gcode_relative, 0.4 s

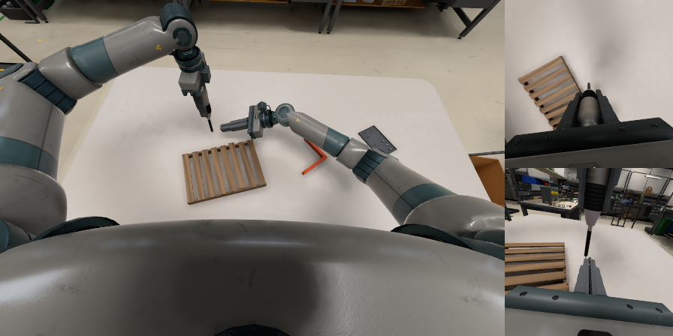R 587 136 81, 3 93 -36, 100 -3 0, 2. L 579 187 202, 0 0 -100, 100 -3 0, 36. Base. Camera 121 11 709, 41 0 -91, 2 -100 1

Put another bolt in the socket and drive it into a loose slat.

T1 G91 G1 X-1.8 Y-5.0 Z2.1 A0.3 B-0.1 C0.0 S4.4
T2 G91 G1 X-2.1 Y-5.7 Z2.3 A0.3 B-0.1 C0.0 S0.4
M100 (base) 1.3 3.4 -0.1
